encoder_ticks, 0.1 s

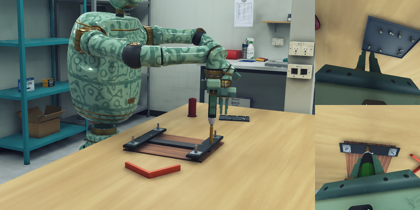R joints 92 27 -78 59 116 -114 49, 633 -233 158, 0 0 -100, 34 -94 1, 30. L joints 104 52 -124 95 115 -56 -23, 513 285 41, 7 -23 -97, 96 29 0, 12. Torso joints 275. Base. Camera 1163 -1779 502, -43 88 -20, 90 44 2
3089,2355,1163,2725,3373,752,2604,30,3232,2644,636,3125,3354,1414,1783,12,275,0,0,2048

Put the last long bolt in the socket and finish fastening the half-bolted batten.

3084,2354,1164,2721,3371,757,2599,0,3232,2643,637,3124,3355,1413,1783,12,275,0,0,2048
